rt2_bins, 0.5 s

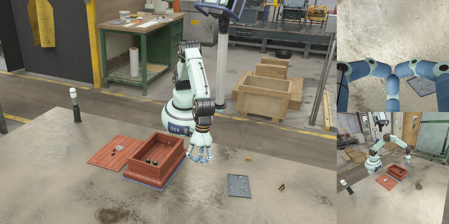R 517 281 124, 10 2 -99, -61 79 -5, 6, tips 0 -11 132, 10 6 133, -10 6 133. Base. Camera 1561 565 907, -82 -34 -45, -39 92 2

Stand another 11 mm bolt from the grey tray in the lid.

0 119 209 95 118 134 183 243 128 128 128 128 128 128 128 128 128 128 128 128
